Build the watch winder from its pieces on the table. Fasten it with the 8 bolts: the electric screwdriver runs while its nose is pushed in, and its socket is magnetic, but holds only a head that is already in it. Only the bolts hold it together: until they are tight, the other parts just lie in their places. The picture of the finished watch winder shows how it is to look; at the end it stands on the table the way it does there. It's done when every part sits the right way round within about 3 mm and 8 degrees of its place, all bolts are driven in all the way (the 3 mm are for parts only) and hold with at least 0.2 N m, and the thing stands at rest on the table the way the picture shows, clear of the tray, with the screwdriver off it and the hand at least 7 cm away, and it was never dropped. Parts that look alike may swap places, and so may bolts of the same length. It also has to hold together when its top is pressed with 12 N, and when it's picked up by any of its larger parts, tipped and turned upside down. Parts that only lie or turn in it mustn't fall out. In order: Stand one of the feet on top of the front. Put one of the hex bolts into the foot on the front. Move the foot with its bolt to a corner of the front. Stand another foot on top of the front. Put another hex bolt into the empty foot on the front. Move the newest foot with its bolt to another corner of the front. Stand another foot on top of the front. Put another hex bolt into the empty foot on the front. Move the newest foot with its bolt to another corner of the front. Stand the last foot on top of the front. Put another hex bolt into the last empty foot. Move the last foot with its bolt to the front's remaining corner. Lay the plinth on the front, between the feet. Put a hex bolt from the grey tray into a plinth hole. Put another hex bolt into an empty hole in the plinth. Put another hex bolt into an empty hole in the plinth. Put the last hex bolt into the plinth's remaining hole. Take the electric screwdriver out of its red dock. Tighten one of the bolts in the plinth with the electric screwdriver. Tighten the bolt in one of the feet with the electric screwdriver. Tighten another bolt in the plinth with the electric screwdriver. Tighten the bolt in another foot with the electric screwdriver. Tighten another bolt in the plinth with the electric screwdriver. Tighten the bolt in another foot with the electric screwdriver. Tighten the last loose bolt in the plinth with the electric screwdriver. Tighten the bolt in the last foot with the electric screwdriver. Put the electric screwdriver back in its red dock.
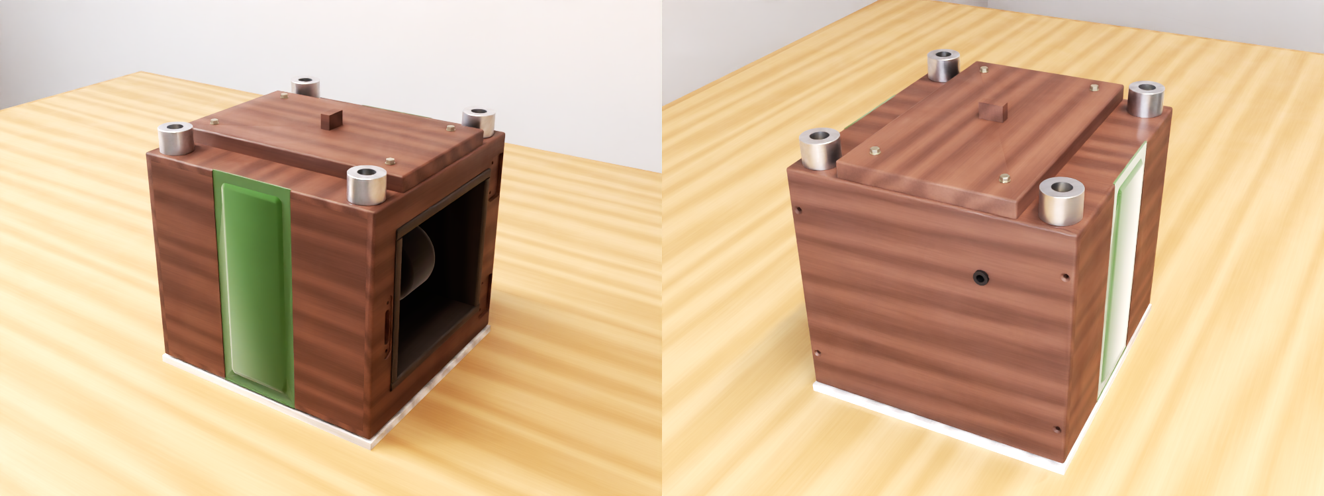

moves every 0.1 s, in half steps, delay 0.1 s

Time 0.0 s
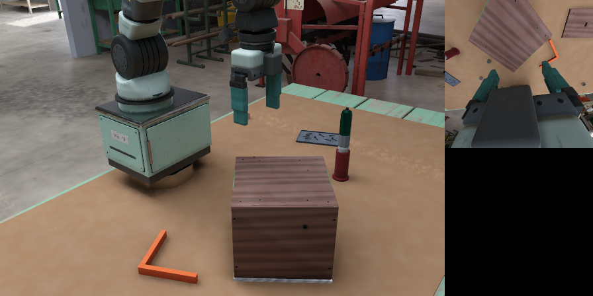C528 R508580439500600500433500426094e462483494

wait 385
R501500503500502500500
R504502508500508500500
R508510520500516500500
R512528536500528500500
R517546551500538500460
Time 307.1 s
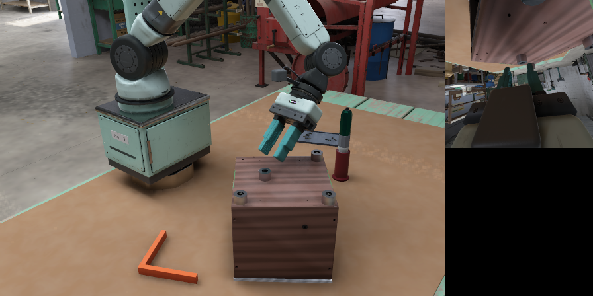C528 R516604443443571458559499419034e498503493

R544502576502558501500
R544504576500556500500
R545506579500556500500
R545506581501556498500
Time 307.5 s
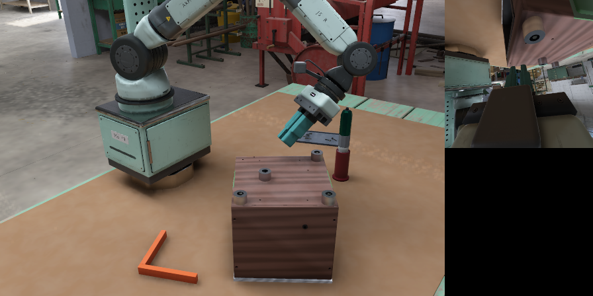C528 R525604459431571484522499402010e506512494

R546506583500556496500
R548508582500556489500
R547510579499554485500
R549510580495554479500
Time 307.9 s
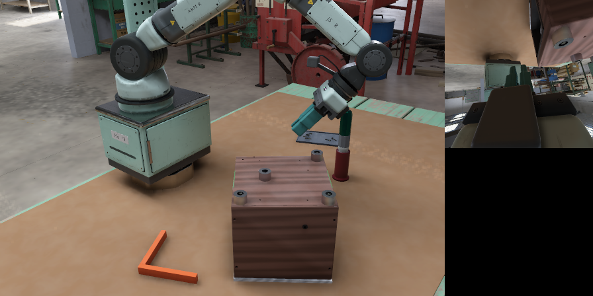C528 R535606477434574512482500402010e510518494

R549508580492552476500
R548508582488548474500
R550508585484546473500
R550510585480544469500
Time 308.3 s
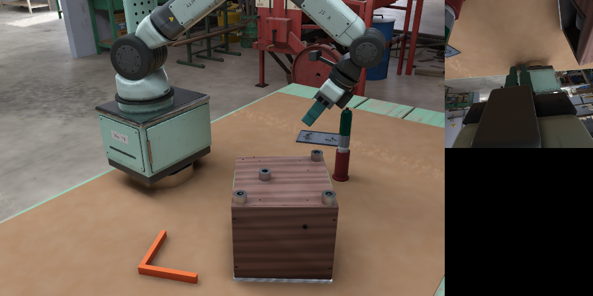C528 R545608494455585526448499415010e508513498

R547512586478540468500
R548514588473538469500
R548516588469536469500
R546518590464532470500
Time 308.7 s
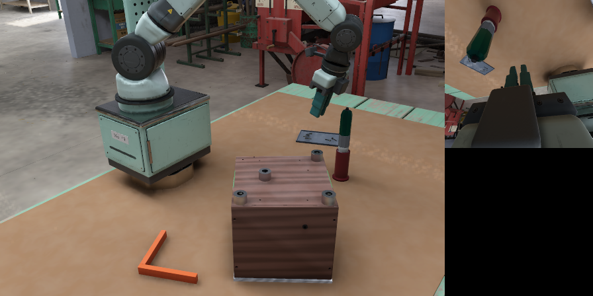C528 R556611513482597519425500433010e504504510

R545520591462526471500
R544522587461520473500
R545526585459516474500
R546528583456510475500
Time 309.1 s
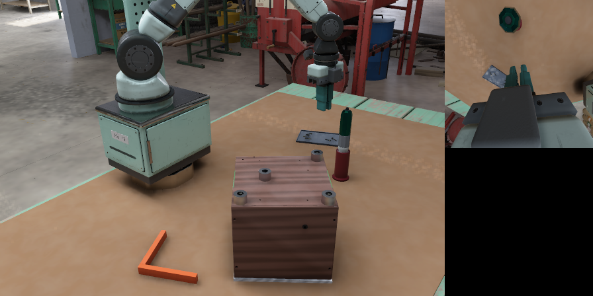C528 R565615531504600493415500448010e502502533

R547530586456504475500
R544532587456502475500
R543536580456500475500
R540544577456498475500
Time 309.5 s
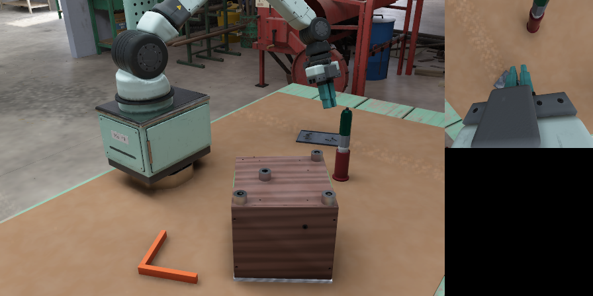C528 R575622549521591463413500452010e500514564

R537554572458498476500
R535562566459500478500
R532566557463500480500
R525572548468500482500
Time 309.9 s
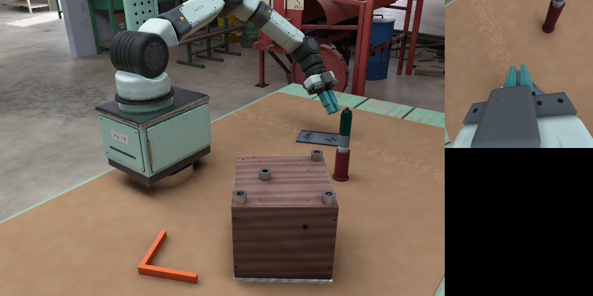C528 R583633564534572439413500451010e496541589

R519572535475500486500
R511566521486500493500
R505556510493498495500
R500540504
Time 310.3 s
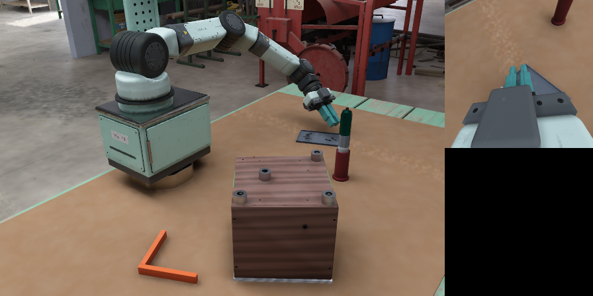C528 R586647571539558429413500451010e496568593

R501522503
R501510503500500500500
hold
hold
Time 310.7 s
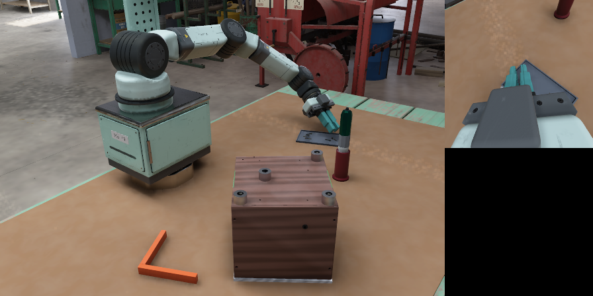C528 R586651572540557429413500451010e497574592

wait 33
R500502500
R500504500500498500500
R500508500
R500510500500496500500
